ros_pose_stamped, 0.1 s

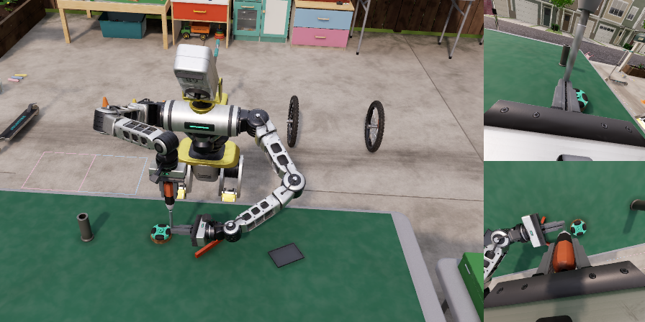R 468 -41 280, 0 -1 -100, 0 -100 1, 30. L 468 -32 108, -3 -99 -14, -100 3 0, 1. Base. Camera 1525 248 1286, -78 -4 -62, -9 99 5
right_pose: {position: {x: 0.4681, y: -0.0411, z: 0.2804}, orientation: {x: 1.000, y: 0.002, z: 0.001, w: 0.003}}
right_gripper: {position: 0.0303}
left_pose: {position: {x: 0.4681, y: -0.0321, z: 0.1080}, orientation: {x: 0.525, y: -0.543, z: 0.456, w: 0.471}}
left_gripper: {position: 0.0013}
base: {forward: 0.0000, left: 0.0000, turn_left: 0.000}

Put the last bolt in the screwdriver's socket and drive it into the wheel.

right_pose: {position: {x: 0.4676, y: -0.0408, z: 0.2799}, orientation: {x: 1.000, y: 0.002, z: 0.000, w: 0.000}}
right_gripper: {position: 0.0000}
left_pose: {position: {x: 0.4682, y: -0.0324, z: 0.1082}, orientation: {x: 0.524, y: -0.543, z: 0.456, w: 0.471}}
left_gripper: {position: 0.0163}
